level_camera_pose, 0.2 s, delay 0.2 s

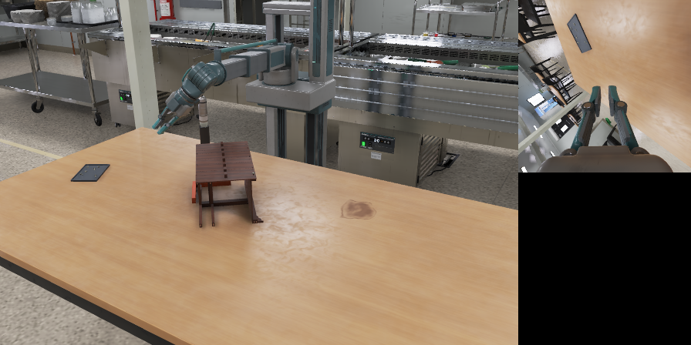R -340 539 1615, -68 73 7, 66 64 -39, 13. Base. Camera 763, -1 40 92, 100 3 0
R415635654432573507566564461013 B500500500

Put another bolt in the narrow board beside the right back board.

R391643669448584511537535414013
